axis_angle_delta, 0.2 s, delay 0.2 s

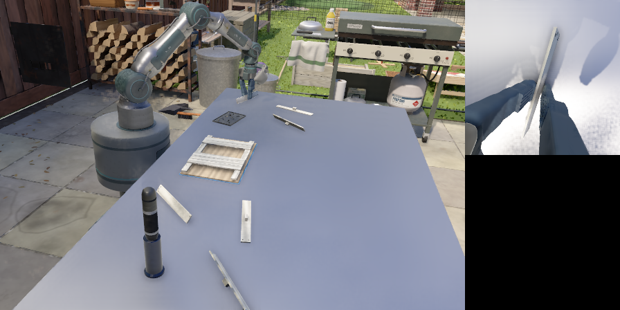R 430 501 17, 0 0 -100, 93 -38 0, 14. Base. Camera 828 -1430 668, -21 87 -45, 97 26 4

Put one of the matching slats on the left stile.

position: 0.0 0.0 0.2; gripper: 0.8
